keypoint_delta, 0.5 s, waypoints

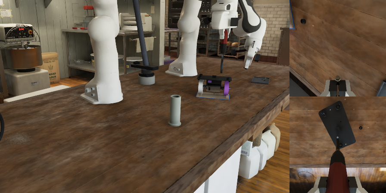R 366 98 1218, 0 100 0, 65 0 76, 27. L 581 289 1455, -29 89 -35, 28 43 86, 2. Camera 396, 0 30 95, 100 0 0

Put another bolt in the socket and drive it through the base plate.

R500499500518500521482500480 L482520501442451452470445446
